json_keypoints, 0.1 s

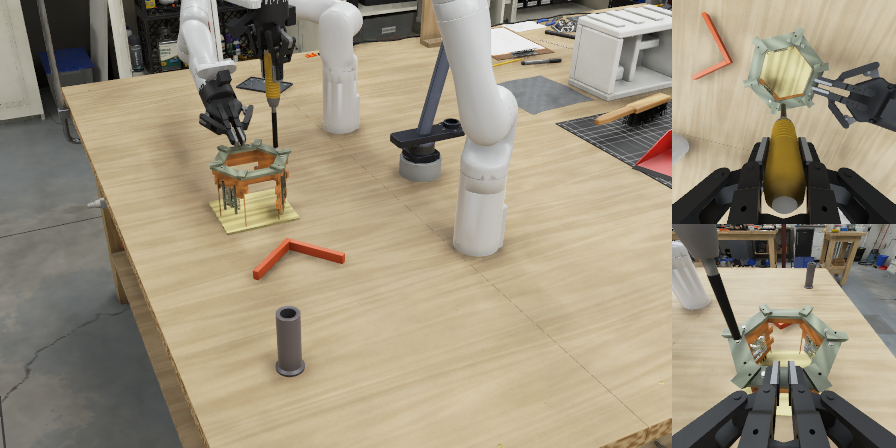R 429 -73 150, -2 91 -42, 100 3 0, 8. L 364 -5 315, 0 0 -100, 29 -96 0, 30. Camera 864 1395 827, -36 -78 -51, -91 42 0
{"right": {"points": [432.0, -182.0, 200.0, 415.3, -73.4, 149.7, 443.3, -72.7, 149.7]}, "left": {"points": [363.5, -4.7, 434.6, 371.2, -28.7, 314.7, 356.6, 19.0, 314.6]}}

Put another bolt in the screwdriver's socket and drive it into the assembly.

{"right": {"points": [431.1, -181.6, 202.8, 413.9, -73.0, 152.6, 442.9, -72.3, 152.6]}, "left": {"points": [362.5, -4.3, 453.6, 366.0, -14.0, 333.7, 360.1, 5.1, 333.6]}}
